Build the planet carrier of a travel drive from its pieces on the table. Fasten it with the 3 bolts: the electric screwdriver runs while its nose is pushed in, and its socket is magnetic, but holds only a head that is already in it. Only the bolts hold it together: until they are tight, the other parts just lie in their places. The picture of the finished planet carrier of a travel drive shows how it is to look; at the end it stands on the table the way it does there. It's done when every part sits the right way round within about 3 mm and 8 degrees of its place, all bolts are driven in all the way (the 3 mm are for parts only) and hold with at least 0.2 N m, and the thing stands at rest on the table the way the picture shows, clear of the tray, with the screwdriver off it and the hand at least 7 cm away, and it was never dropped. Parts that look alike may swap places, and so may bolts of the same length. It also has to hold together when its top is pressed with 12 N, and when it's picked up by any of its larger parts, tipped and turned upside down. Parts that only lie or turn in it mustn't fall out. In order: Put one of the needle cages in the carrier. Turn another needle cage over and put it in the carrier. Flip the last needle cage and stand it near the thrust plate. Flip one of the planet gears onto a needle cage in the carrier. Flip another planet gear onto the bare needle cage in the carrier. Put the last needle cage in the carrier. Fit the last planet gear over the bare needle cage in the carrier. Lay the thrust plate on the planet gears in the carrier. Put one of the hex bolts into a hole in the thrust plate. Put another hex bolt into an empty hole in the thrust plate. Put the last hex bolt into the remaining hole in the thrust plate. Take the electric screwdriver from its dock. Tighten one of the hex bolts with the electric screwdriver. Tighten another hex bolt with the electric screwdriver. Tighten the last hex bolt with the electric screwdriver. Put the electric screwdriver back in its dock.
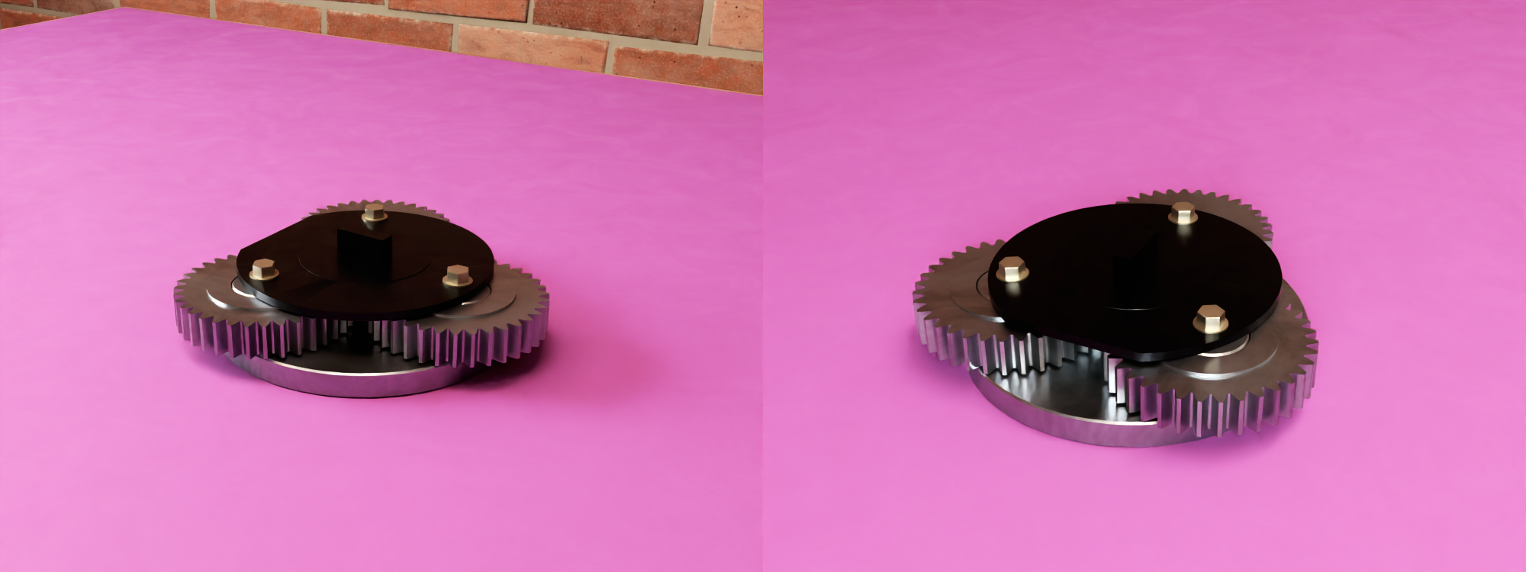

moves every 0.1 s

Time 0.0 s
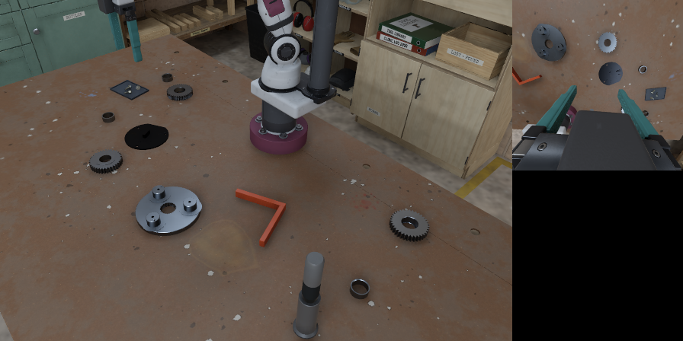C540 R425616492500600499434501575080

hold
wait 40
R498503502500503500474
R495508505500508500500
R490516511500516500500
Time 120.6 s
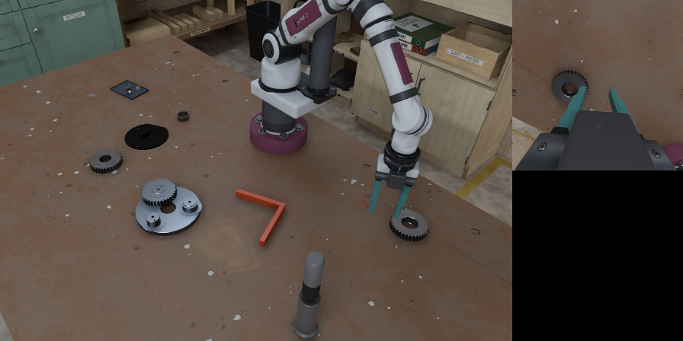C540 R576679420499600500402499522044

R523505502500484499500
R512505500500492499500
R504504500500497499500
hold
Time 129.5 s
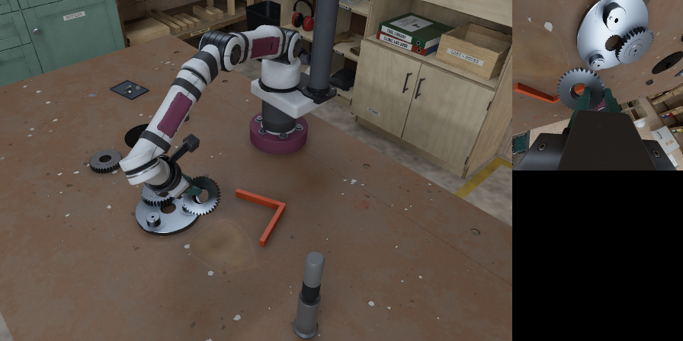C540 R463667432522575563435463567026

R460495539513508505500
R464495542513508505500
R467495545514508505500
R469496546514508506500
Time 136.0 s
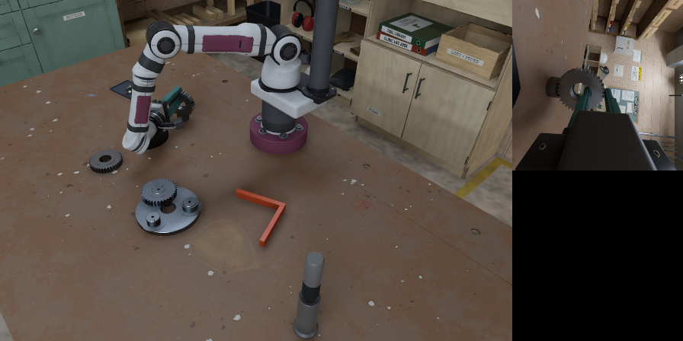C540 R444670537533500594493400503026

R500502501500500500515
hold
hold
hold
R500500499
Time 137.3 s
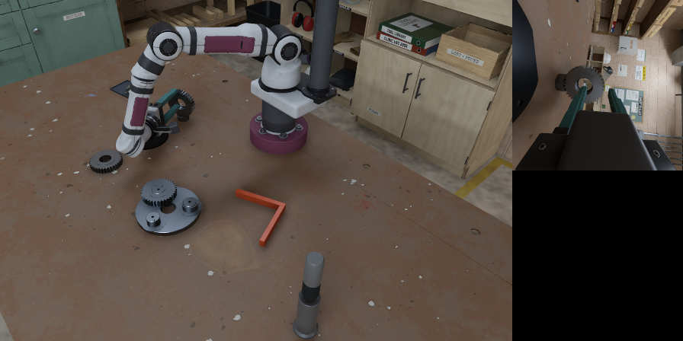C540 R442670530533507594499400507041

R499493495477500511500
R499491499470501512500
R500490501466501512500
R502491504464501512500
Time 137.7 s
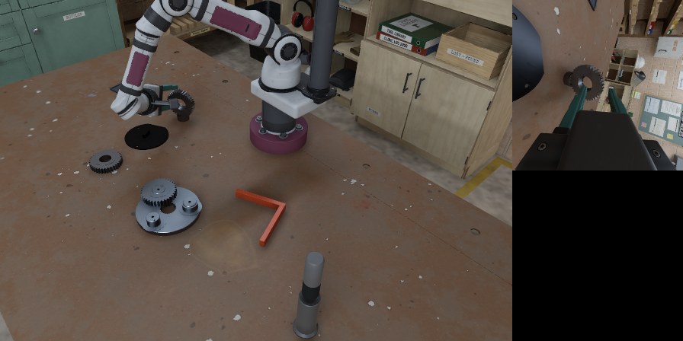C540 R441666530528547584515412545041

R503492506464500512500
R503492508464500511500
R503493510464500511500
R503494510464501511500
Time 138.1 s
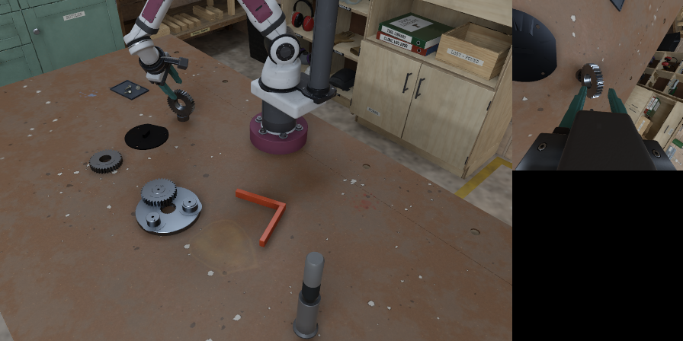C540 R443663532519582554526443578041

R503495509465501511500
R502495508467500511500
R502497508469500511500
R503499508470500510500
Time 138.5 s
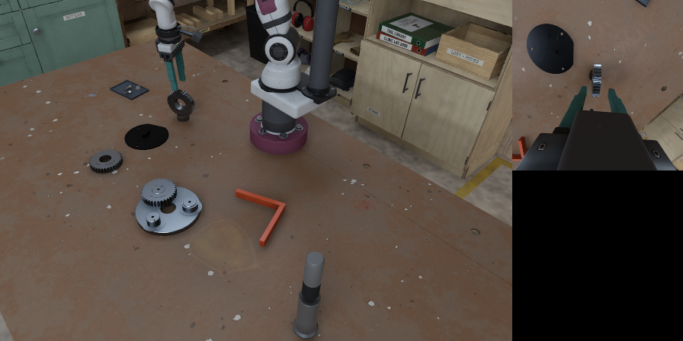C540 R444661536503600508532492594041

R503501509470500510500
R502503509469500511500
R502505508468500511500
R503505508467500512500
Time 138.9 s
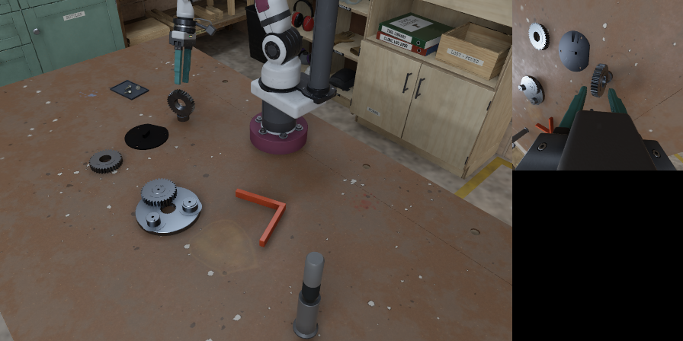C540 R446662541487590459530543585041

R503505508466500512500
R502506508465500513500
R501508506465500513500
R501510504465500512500
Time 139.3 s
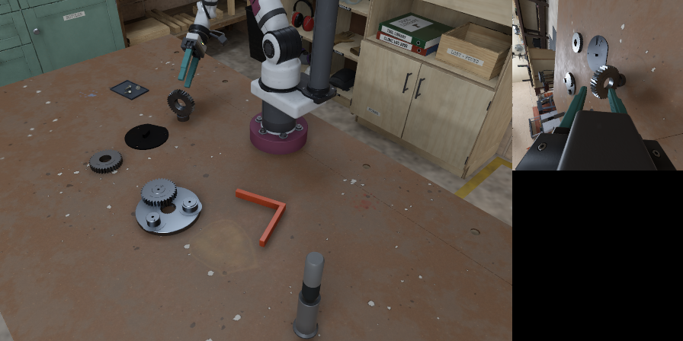C540 R447664544473556422518583553041

R502510503465500512500
R502510501468500511500
R501509500473500509500
R500507498481500506500
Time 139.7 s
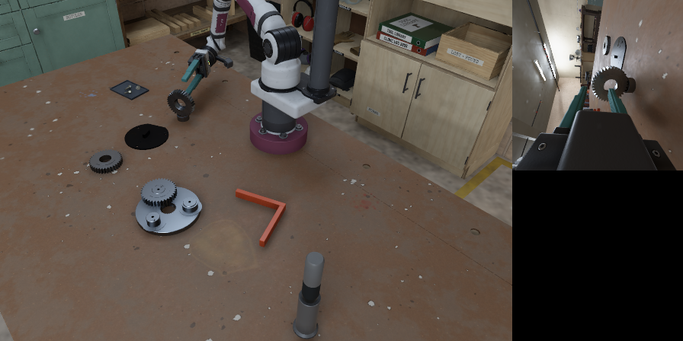C540 R447669546467511406503599510041

R499504495489500504500
R498502493495500502500
R498501494
R498500496
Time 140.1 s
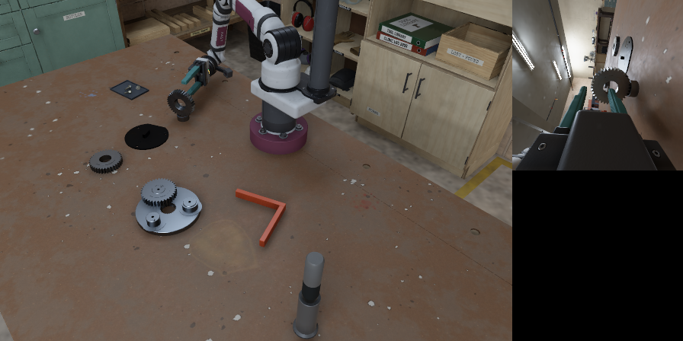C540 R447670544467499406499600500041

hold
hold
hold
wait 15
R499500498
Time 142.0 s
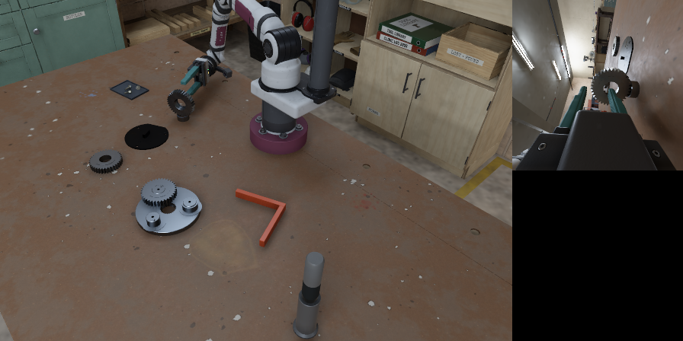C540 R446670543467500406499600500041

R499500496
R498501494
R497501493
R497501492
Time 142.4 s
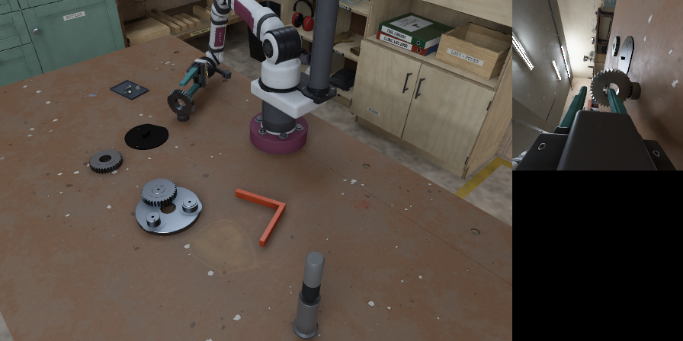C540 R446670541467500406499600500041

R498500492
R499500493
R498500494
R498500496
